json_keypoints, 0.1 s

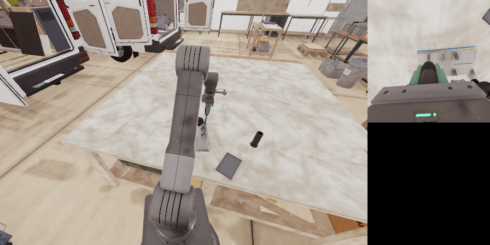R 623 -264 158, 1 -1 -100, -98 17 -1, 32. Base. Camera -86 -12 736, 73 -10 -68, -13 -99 0
{"arm": {"points": [621.9, -263.7, 278.2, 648.8, -268.9, 158.5, 597.2, -259.8, 158.0]}, "base": [0.0, 0.0, 0.000]}

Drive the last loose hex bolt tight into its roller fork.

{"arm": {"points": [622.3, -263.9, 275.3, 632.0, -265.5, 155.3, 612.4, -262.1, 155.3]}, "base": [0.1, 0.2, 0.000]}
